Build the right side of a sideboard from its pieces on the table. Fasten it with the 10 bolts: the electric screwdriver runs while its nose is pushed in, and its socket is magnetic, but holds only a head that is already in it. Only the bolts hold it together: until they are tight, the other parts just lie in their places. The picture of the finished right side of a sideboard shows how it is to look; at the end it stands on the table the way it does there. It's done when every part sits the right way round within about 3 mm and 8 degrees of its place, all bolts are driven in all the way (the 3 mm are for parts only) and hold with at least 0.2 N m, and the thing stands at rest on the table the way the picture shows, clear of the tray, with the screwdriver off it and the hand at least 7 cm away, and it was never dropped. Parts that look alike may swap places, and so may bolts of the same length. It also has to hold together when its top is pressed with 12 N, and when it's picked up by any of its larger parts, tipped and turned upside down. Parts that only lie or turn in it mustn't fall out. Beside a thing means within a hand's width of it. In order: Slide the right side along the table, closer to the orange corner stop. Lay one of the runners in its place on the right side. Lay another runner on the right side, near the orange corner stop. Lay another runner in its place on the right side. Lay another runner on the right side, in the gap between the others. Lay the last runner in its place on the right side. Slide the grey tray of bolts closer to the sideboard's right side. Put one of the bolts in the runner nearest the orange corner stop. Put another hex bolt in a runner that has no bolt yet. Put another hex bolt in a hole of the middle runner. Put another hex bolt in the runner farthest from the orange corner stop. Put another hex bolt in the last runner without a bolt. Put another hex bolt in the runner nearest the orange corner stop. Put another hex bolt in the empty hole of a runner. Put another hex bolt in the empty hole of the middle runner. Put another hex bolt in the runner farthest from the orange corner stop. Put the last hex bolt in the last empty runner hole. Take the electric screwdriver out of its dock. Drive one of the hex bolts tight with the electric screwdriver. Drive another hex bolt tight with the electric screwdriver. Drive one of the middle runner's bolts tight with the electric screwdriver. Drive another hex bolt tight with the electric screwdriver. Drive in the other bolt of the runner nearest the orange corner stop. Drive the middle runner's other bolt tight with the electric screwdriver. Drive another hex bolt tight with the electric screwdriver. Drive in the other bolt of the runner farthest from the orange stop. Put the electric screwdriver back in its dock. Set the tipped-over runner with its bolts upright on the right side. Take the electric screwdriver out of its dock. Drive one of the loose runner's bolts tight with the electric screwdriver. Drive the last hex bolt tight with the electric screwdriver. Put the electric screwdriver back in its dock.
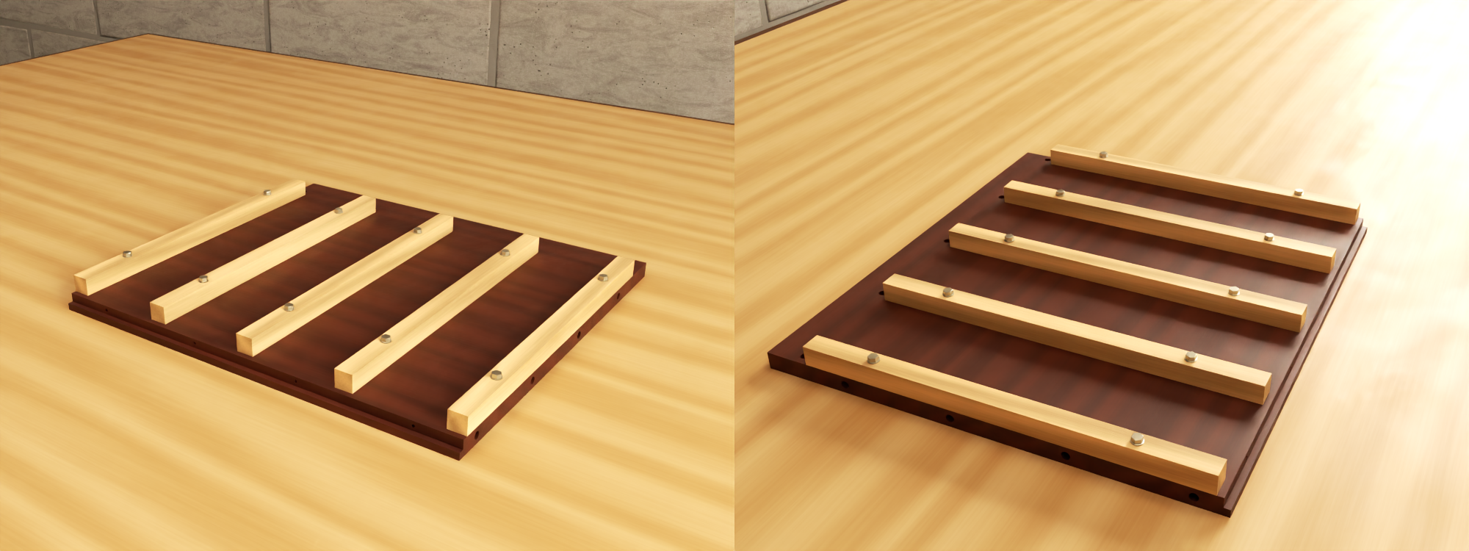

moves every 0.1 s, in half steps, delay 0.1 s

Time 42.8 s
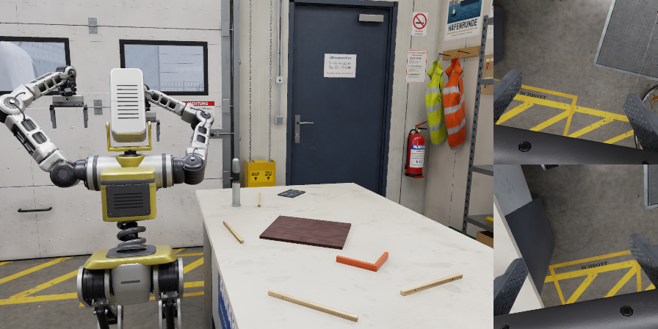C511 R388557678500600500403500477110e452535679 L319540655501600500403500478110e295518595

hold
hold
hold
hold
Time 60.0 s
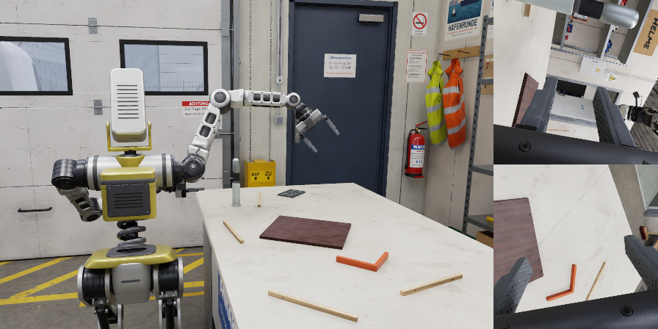C511 R582556645561578486577437487100e476513649 L452606692597500523499400501040e336625648

R498600519519506531500e552532506
R494598523519506531500e550534505
R490596528519506531500e549536506
R487594536519504531500e546540507
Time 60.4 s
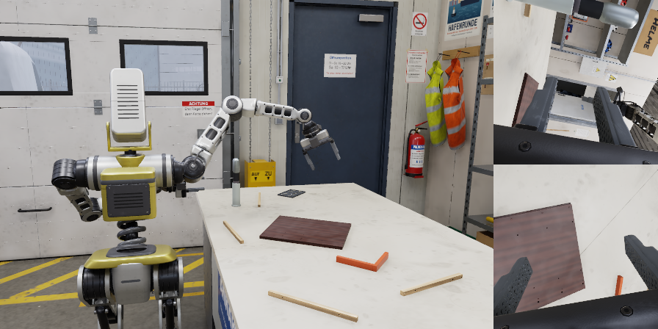C511 R582579649541591496588460475100e488521651 L452606692597500523499400501040e336625648

R481592539519502531500
R479586542517502529500
R478572539515504525500e534536502
R481558533514502521500e525534510
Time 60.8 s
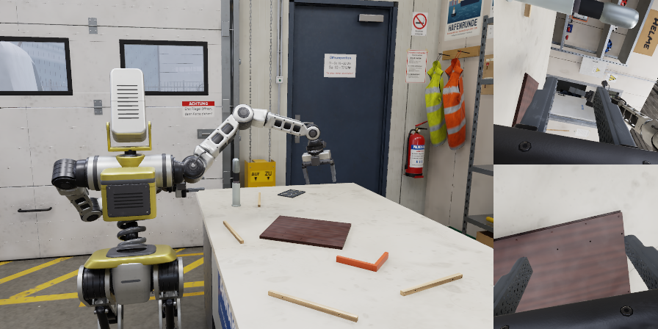C511 R578599658518598509594485469100e498529651 L452606692597500523499400501040e336625648

R485540524510500516500
R490522515505500509500
R497508507
hold
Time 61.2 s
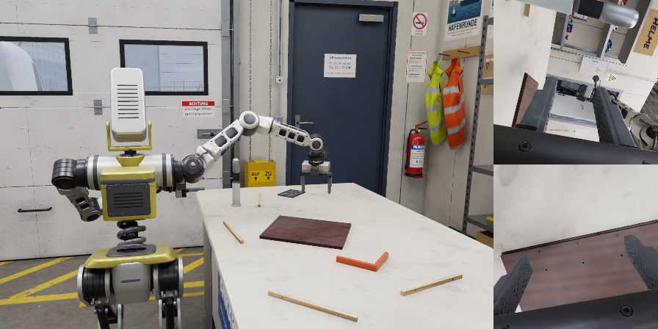C511 R575609664506599516594500467100e502535652 L452606692597500523499400500040e336625648

hold
hold
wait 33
R501500498498502499500
R505500494497504495500
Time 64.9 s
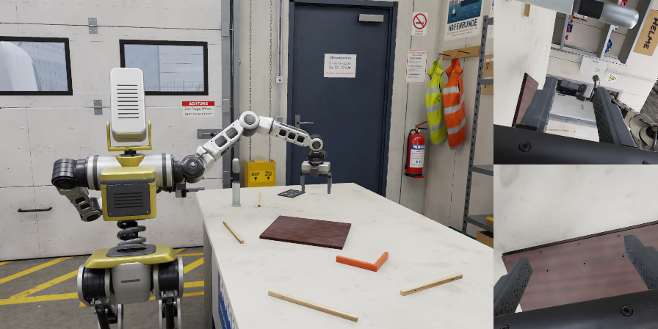C511 R575609664506599516594500467100e502535652 L452606692597500523499400501040e336625648

R509498489493506492500e493496502
R513496484489506488500
R518494481485508483500e488492508
R520492478484510479500e485488509
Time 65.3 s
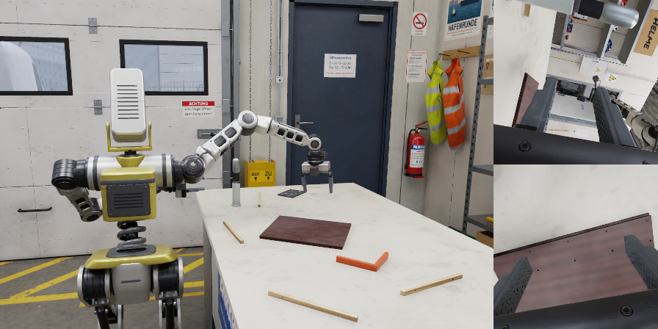C511 R577608661514599509592490463100e501534654 L452606692597500523499400501040e336625648

R525488476483510476500e483488512
R527480476480510471500e477488515
R530474476478510467500e473488517
R531466481479506462500e471488520
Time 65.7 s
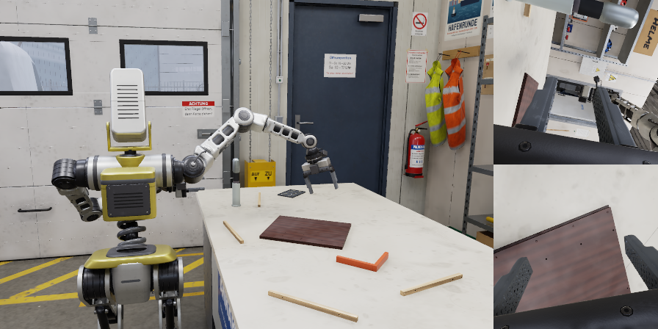C511 R583605656534594493585466459100e496532656 L452606692597500523499400501040e336625648

R533458488482502459500e467488522
R532450498484498456500e463490524
R528444510487492453500e460490524
R521440528488486452500e457490524
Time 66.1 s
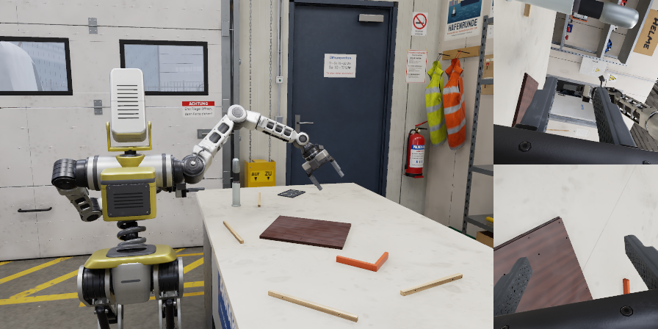C511 R590595654562576481568436465100e489529661 L452606692597500523499400501040e336625648

R515438545491480454500
R504442565497470456500e453496526
R490446582500464459500
R476450596503456464500e450498524
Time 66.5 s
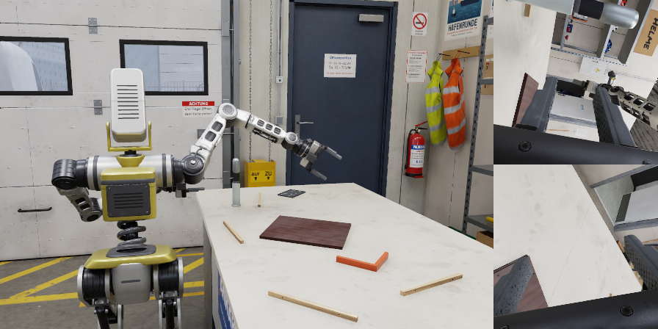C511 R593583663584552489549416478100e479527666 L452606692597500523499400501040e336625648

R464456605509452474500e451498522
R455468600513452487500e456502519
R449482588513456497500e462506515
R444496573512460507500e466506514
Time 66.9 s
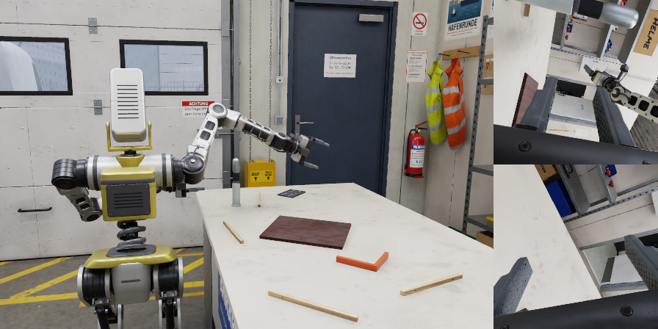C511 R584573688590534527538408488100e468527672 L452606692597500523499400501040e336625648

R436508559510464519500e469504513
R429522546506470531500e471506513
R424536534501476540500e471508510
R418546518498482544500e472508509
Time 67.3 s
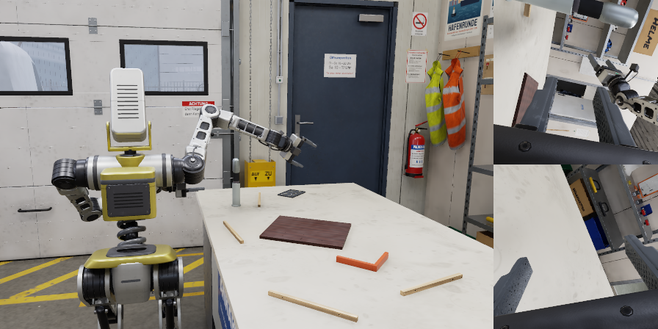C511 R569576700573545551555417494100e461529675 L452606692597500523499400500040e336625648

R416550502494490549500e474508510
R416552486487496551500e474508510
R417550472484504551500e475508508
R418548459480512550500
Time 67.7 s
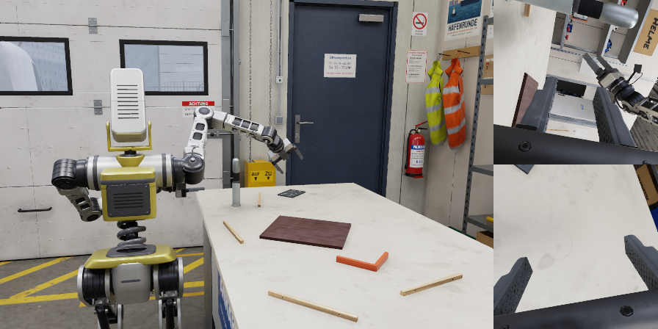C511 R550588699548572551582443503100e454531677 L452606692597500523499400500040e336625648

R421540451477516548500
R426534448476520545500
R433526446476524540500
R439518445475526534500
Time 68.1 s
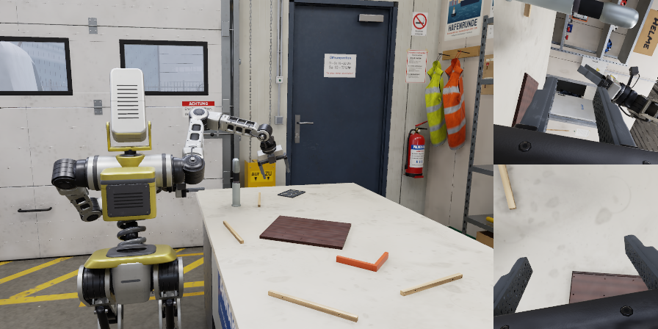C511 R532596688524592532597476497100e449532678 L452606692597500523499400500040e336625648

R443512446475524528500e483508505
R452508451475524524500
R460502457479522519500e489504501
R467500465482518516500
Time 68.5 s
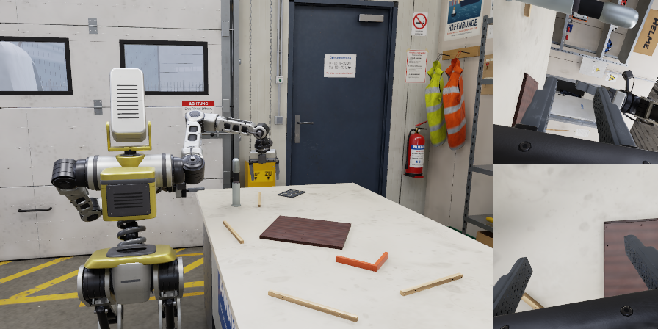C511 R520598677508599511598494481100e445535680 L452606692597500523499400501040e336625648

R473498473486514511500
R481500479489512507500e494502501
R487500487493508505500
hold
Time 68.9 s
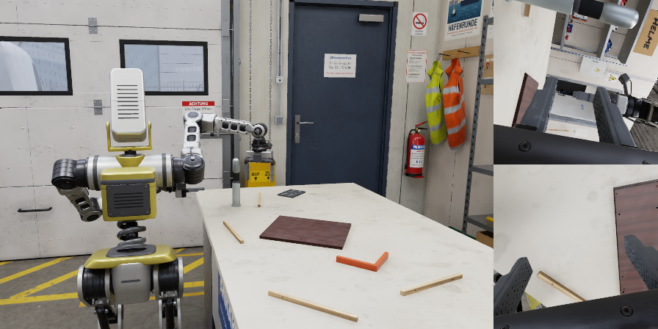C511 R514598671501600501596500470100e443536680 L452606692597500523499400500040e336625648

hold
hold
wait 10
R501500498
R510502498
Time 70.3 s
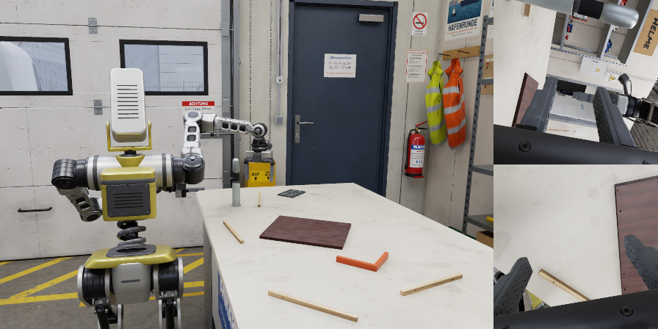C511 R514598671500600500595500470100e443536680 L452606692597500523499400501040e336625648

R523504498
R541506497503500500500
R559508494506502499500
R574512491507502498500e575494494
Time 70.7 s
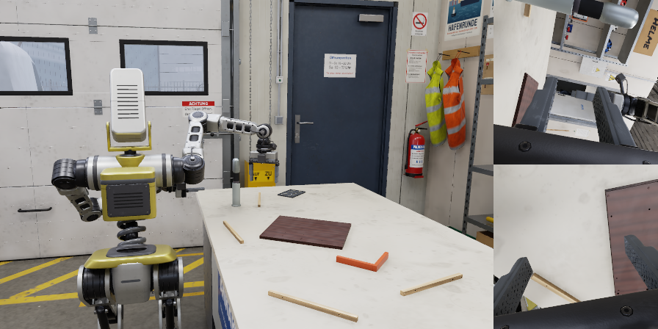C511 R521599670500600501595500470100e448536681 L452606692597500523499400501040e336625648

R584516491508502496500
R590516491508502496500
R593516490508502496500e588508481
R591518489507502498500
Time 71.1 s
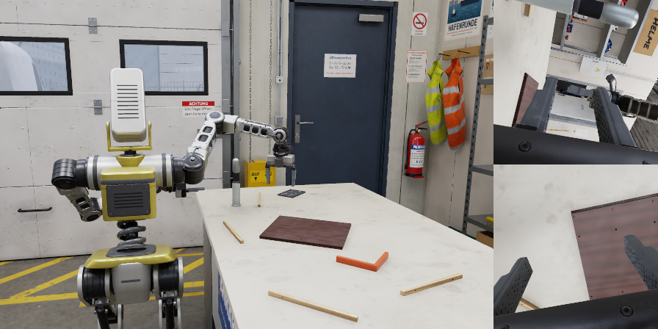C511 R540602668502600507595500468100e466536679 L452606692597500523499400501040e336625648

R590518491507502498500
R590516491508502496500e581516467
R588514489508502496500
R580512490507502495500
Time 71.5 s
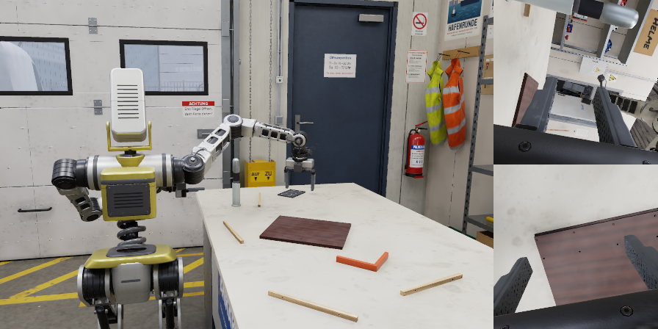C511 R560606666503599512594501467100e486539672 L452606692597500523499400500040e336625648

R568512493505500497500
R548508495504500498500
R532506495504502498500e526508477
R516502500
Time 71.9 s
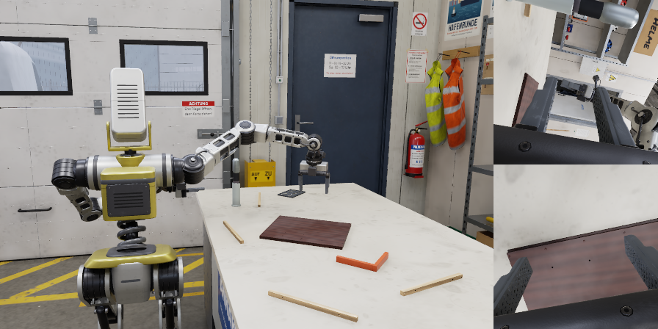C511 R573609664505599516594501467100e499545665 L452606692597500523499400501040e336625648

R504500501
hold
hold
R500500500
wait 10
R500502500
R500510500
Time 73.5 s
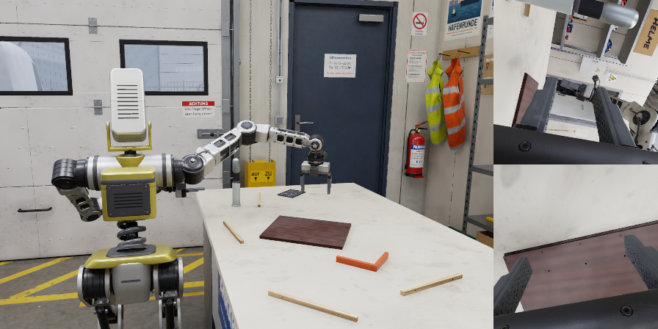C511 R575609664505598516594500466100e501545663 L452606692597500523499400501040e336625648

R502524501
R502538504
R502550504500500500489
R502560504
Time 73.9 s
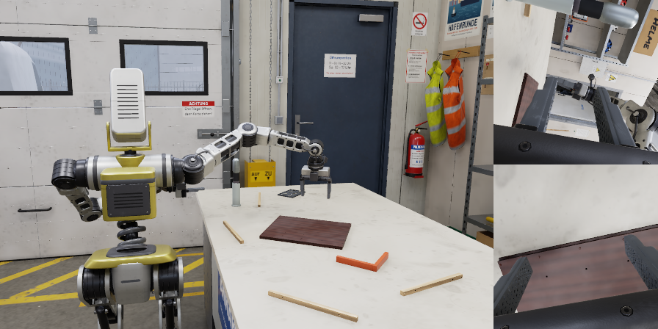C511 R575615664505599516594501466100e501547664 L452606692597500523499400501040e336625648

R503566505498500499480e511522499
R505568504
R502562504501500498486
R502554501
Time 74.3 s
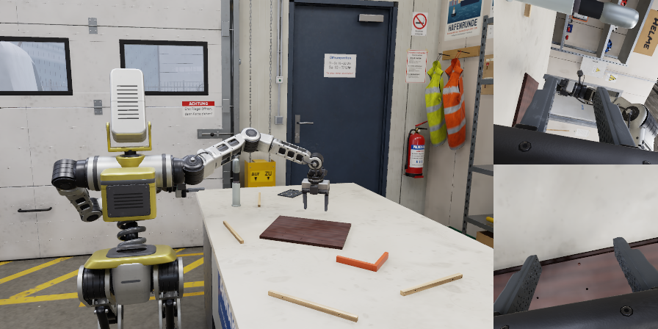C511 R575630665506599516594500466065e504553664 L452606692597500523499400501040e336625648

R502544501
R500532500
R498520499
R498510496
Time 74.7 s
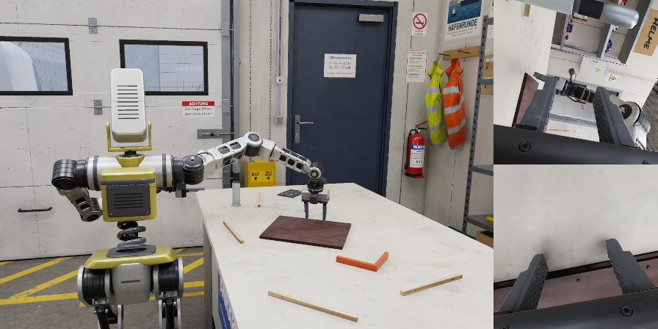C511 R576639666506598516594500466064e506557664 L452606692597500523499400500040e336625648

R495506491
R491502485
R489498478
R486500470e498484496
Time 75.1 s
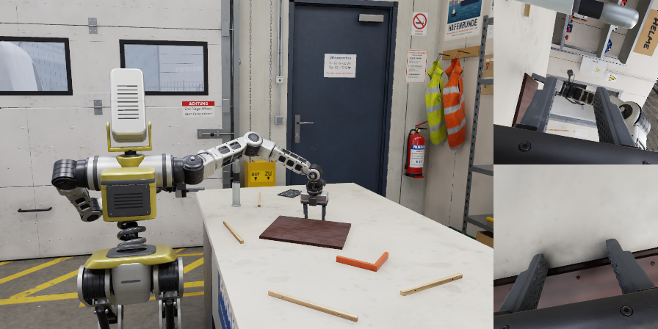C511 R574640664506598517594500466064e506557664 L452606692597500523499400501040e336625648

R482500462
R477502455
R475502454
R475502454
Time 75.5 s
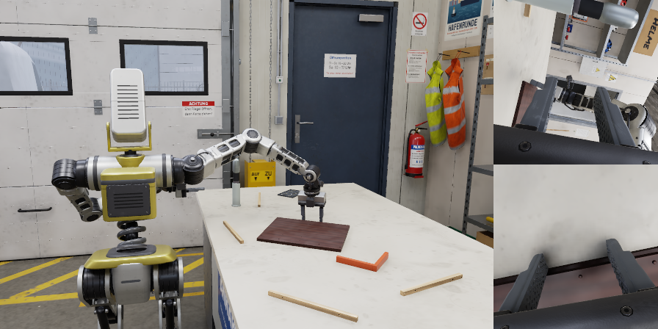C511 R571640657507598518594499467064e505554664 L452606692597500523499400501040e336625648

R475504454
R474504456
R474502456
R474502459
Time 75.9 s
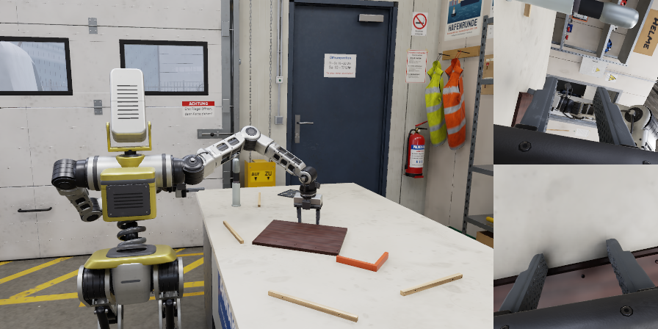C511 R566640649507598517594499467064e504551663 L452606692597500523499400501040e336625648

R477502461
R479502465
R483502471
R488502477e503494493
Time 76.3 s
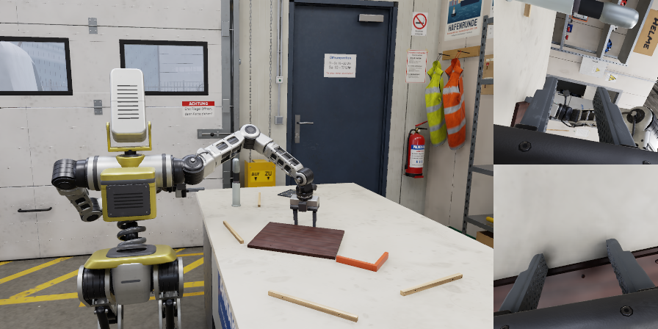C511 R561640642507598517594499467064e503549663 L452606692597500523499400501040e336625648

R491502485
hold
hold
hold
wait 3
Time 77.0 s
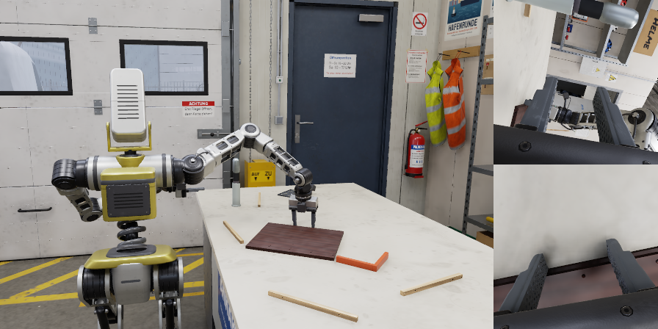C511 R560640640507598517594499467064e503548662 L452606692597500523499400501040e336625648

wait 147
R498500493
R498494496
R498484499
R502470504
R504458508499500502496
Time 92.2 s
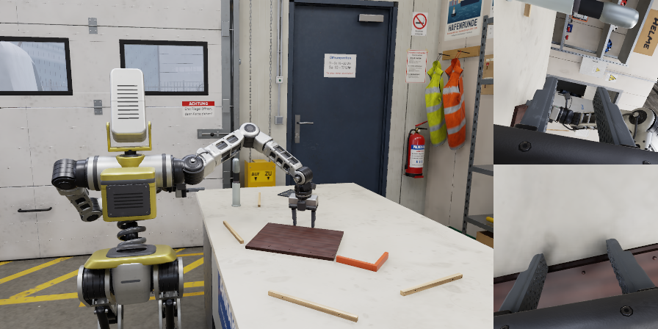C511 R560637640506598517594500466064e503548662 L452606692597500523499400501040e336625648

R504446508
R502438510
R502438507e482476503
R502448504
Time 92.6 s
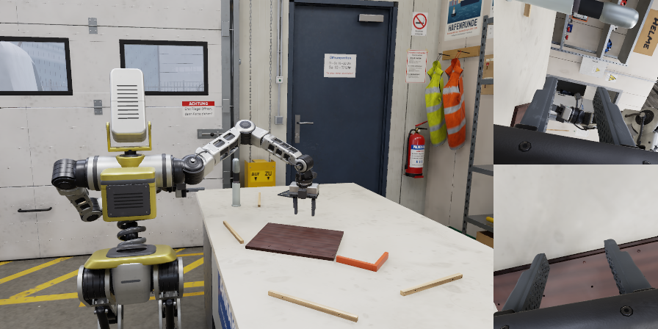C511 R561627642506599516594500466060e499545665 L452606692597500523499400500040e336625648

R500462500
R500476500
R500488500
hold
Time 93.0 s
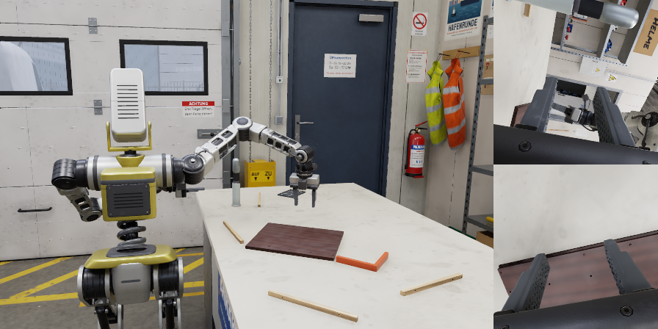C511 R561617642506599516594500466060e497541665 L452606692597500523499400501040e336625648

hold
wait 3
B506500500
B517500499
B530500499
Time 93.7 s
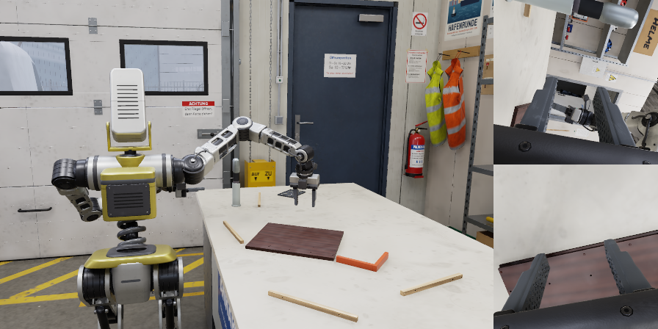C511 R561617642506599516594500466060e496541666 L452606693597500523499400500040e336625649

B542500499
R500500500 L500500500 B551500499
B558500498
R501500498 L503500500 B561500498
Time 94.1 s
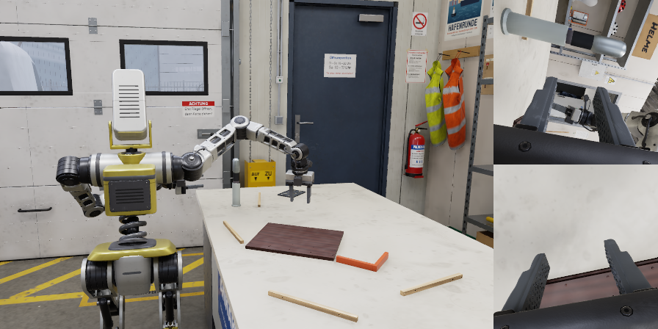C511 R557617659506599516594500466060e493541682 L448606709597500522499400500040e332625666

B561500498
B558500498
B553500498
B545500499
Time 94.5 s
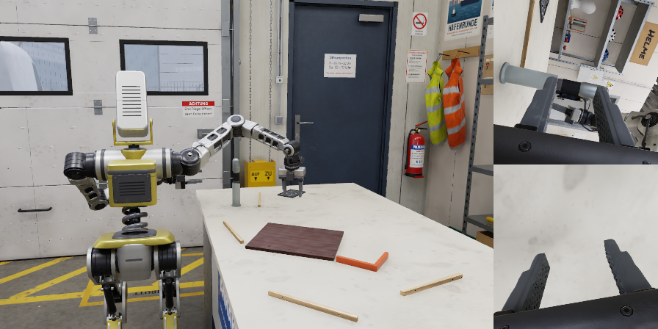C511 R551617684506599516594500465060e487541708 L443606735598500522499400501040e327625693

R500500500 B535500499
R500500500 L498500499 B523500499
R500500500 B510500500
R499500502 L498498499
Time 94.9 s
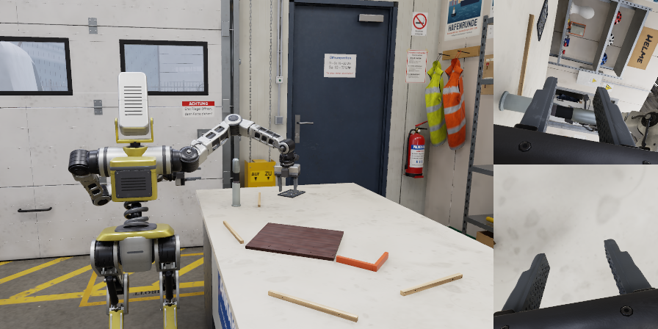C511 R548617700506599516594500465060e484541724 L440606752598500521499400501040e323625709

hold
R500500500
hold
hold
